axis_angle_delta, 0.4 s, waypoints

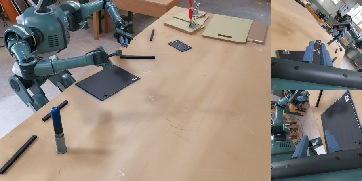R 465 -54 220, -38 78 -50, 68 -13 -72, 44. L 429 194 185, 59 -80 -7, -69 -55 47, 17. Base. Camera 1249 -1188 991, -39 72 -58, 87 48 2

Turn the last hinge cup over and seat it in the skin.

right position: 0.2 2.1 0.8; rotation: 0.44 -0.68 0.58 18.9
left position: 0.6 -5.1 0.9; rotation: -1.00 0.06 -0.08 19.6; gripper: 0.0
base: 0.0 0.0 0.0
